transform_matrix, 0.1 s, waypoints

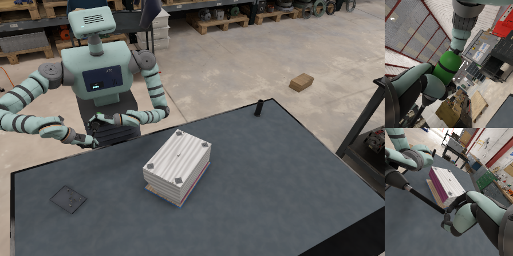R 470 -148 298, -19 7 -98, 36 93 0, 0, tips 15 31 90, 16 48 91, 5 38 53. L 313 -128 277, 0 -85 -53, 18 52 -83, 0, tips 13 -35 102, 18 -40 103, 4 -38 102. Base. Camera 1314 -112 1151, -64 34 -69, 42 90 5
right matrix: -0.914 0.357 -0.194 0.470 0.350 0.934 0.071 -0.148 0.206 -0.003 -0.979 0.298; gripper: 0.000; thumb: 0.015 0.031 0.090; index: 0.016 0.048 0.091; middle: 0.005 0.038 0.053
left matrix: -0.984 0.180 -0.001 0.313 0.096 0.521 -0.848 -0.128 -0.152 -0.834 -0.530 0.277; gripper: 0.000; thumb: 0.013 -0.035 0.102; index: 0.018 -0.040 0.103; middle: 0.004 -0.038 0.102
base: 0.000 0.000 0.000

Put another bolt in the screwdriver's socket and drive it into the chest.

right matrix: -0.914 0.356 -0.197 0.470 0.349 0.935 0.069 -0.147 0.208 -0.006 -0.978 0.298; gripper: 0.005; thumb: 0.015 0.028 0.091; index: 0.015 0.051 0.091; middle: 0.005 0.037 0.059
left matrix: -0.983 0.181 0.000 0.313 0.096 0.523 -0.847 -0.127 -0.153 -0.833 -0.532 0.277; thumb: 0.019 -0.053 0.094; index: 0.015 -0.021 0.092; middle: 0.004 -0.036 0.101
